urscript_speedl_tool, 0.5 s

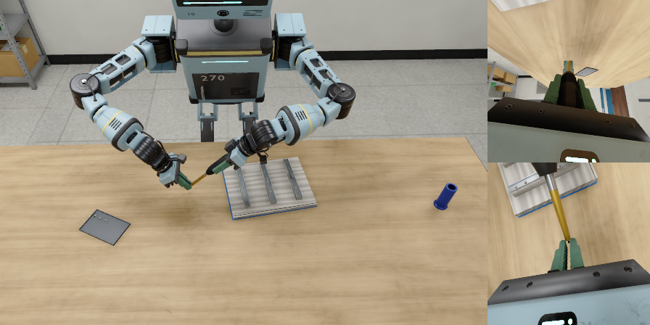R -196 1029 855, 53 85 2, 3 0 -100, 7. L -84 934 856, -72 70 -2, -14 -17 -98, 29. Base. Camera 1871, 0 73 68, 100 0 0

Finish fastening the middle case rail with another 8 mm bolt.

speedl(in_tool([-0.116, 0.041, -0.089, 0.04, -0.23, -0.42]), a=5) # right
rq_move(235) # right
speedl(in_tool([0.017, 0.005, -0.066, 0.07, 0.16, 0.27]), a=5) # left
rq_move(254) # left
set_base([0.000, 0.000, 0.000])
